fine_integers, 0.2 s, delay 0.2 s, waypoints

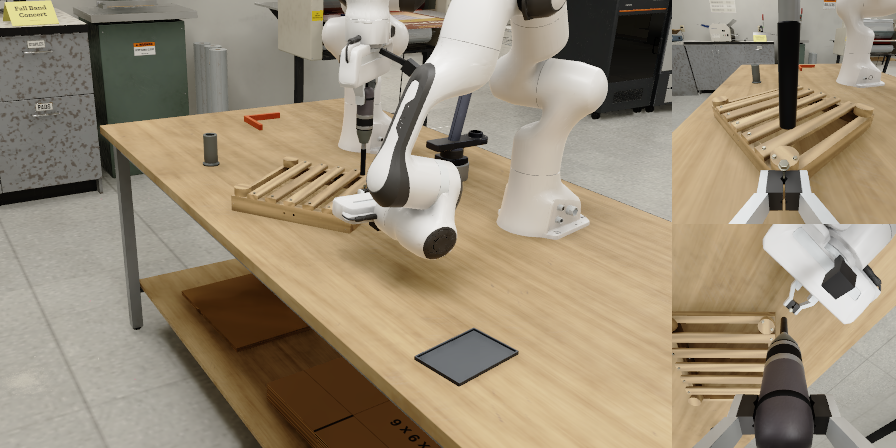R 457 248 322, -1 1 -100, 82 57 0, 35. L 461 273 119, -9 -100 0, -100 9 0, 2. Camera 1286 1488 658, -49 -79 -38, -86 52 3
45692,24788,32221,-14430,-27764,-41,3459,46061,27282,11896,11441,-12501,11410,157

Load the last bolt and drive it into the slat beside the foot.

45625,25062,32021,-14532,-27737,-2,0,46079,27254,11926,11379,-12554,11494,0
